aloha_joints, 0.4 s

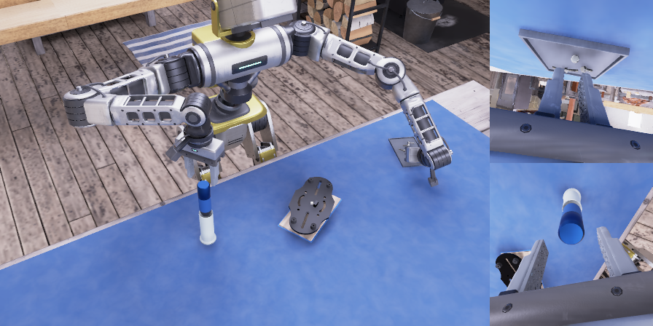R joints 116 68 -101 120 -75 97 107, 361 -277 1013, 0 0 -100, -82 -57 0, 58. L joints 82 36 -131 45 98 -103 -24, 392 481 795, -69 40 -60, -50 -86 0, 18. Torso joints 373. Base. Camera 1171 -601 1854, -65 36 -68, 48 88 0
[1.438, 0.630, -2.293, 0.794, 1.711, -1.790, -0.417, 0.17, 2.028, 1.183, -1.756, 2.087, -1.304, 1.691, 1.868, 0.53, 0.373, 0.000, 0.000, 0.000]

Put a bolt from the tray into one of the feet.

[1.324, 0.549, -2.249, 0.519, 1.773, -1.833, -0.475, 0.14, 2.028, 1.183, -1.756, 2.087, -1.304, 1.691, 1.868, 0.53, 0.373, 0.000, 0.000, 0.000]
